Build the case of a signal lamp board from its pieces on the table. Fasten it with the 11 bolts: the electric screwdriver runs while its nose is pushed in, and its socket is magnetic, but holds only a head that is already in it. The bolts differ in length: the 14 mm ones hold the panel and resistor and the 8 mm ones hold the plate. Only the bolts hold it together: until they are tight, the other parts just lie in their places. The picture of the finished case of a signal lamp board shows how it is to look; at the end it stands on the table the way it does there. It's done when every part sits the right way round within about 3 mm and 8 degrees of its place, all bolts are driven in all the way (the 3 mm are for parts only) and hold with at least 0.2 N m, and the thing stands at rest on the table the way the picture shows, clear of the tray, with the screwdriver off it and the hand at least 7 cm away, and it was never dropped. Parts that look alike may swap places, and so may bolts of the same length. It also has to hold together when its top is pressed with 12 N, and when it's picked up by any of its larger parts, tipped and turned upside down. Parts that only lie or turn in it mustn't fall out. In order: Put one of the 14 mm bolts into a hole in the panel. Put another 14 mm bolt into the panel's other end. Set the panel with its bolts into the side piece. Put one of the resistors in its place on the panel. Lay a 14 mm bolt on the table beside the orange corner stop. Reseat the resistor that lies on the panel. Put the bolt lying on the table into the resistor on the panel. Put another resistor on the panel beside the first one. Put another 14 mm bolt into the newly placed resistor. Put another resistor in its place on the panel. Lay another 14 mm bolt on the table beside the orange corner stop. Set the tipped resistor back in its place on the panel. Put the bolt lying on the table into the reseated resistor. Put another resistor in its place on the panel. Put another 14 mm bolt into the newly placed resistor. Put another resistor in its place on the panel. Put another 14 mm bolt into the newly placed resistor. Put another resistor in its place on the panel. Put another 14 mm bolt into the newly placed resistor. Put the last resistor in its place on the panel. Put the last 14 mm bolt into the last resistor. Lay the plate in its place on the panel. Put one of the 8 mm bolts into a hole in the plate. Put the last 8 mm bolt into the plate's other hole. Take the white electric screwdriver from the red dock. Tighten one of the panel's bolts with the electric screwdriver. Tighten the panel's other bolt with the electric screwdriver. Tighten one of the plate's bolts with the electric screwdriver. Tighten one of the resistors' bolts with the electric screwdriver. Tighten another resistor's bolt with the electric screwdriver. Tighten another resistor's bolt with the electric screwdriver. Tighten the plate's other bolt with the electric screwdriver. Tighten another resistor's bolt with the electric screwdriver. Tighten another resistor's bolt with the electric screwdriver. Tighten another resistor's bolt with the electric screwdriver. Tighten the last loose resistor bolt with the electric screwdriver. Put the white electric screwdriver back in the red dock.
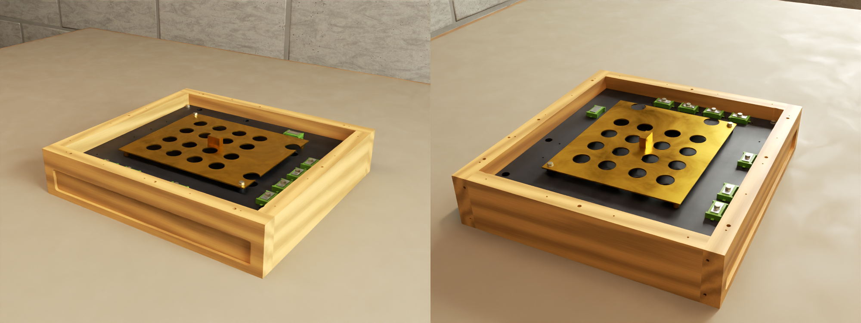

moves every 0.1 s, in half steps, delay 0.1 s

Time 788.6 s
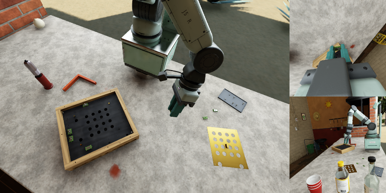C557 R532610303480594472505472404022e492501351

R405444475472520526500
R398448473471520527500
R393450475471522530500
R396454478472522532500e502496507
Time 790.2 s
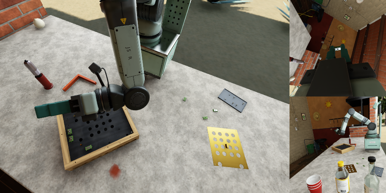C557 R440576284404492474522421443022e486512343

R449498490496512521500
R469500495497508514500
R486500497
R493502499500502503500
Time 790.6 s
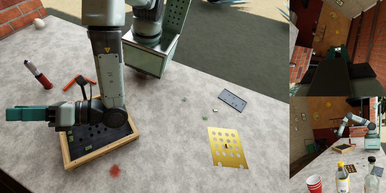C557 R428574282405473484531424443022e484522337

hold
R499502499500500500500
hold
R500500500
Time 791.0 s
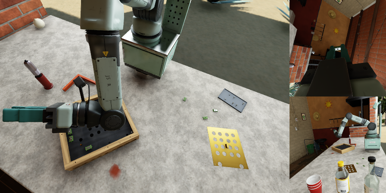C557 R427575281405472485531424443022e483523336

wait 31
R499500501504500496500e492494506
R497502506513502487500
R495506511522506477500
R492512514532508467500
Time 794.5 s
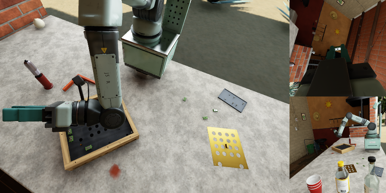C557 R427575282404477484528425440022e482521338

R490518516539506460500
R490520519542502457500
R492522520540500455500
R495524520539496454500e478460548
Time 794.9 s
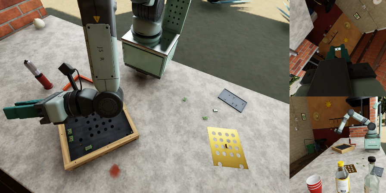C557 R425578286401509487506441420022e481510346

R495528520539494454500
R495532523539490454500
R496534521536486454500
R496536521535484453500
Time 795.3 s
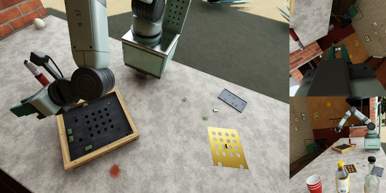C557 R424584290411544490494467406022e476503356

R498538520533482454500
R498542520530478451500e450504535
R499548521529476450500
R500554523525474451500
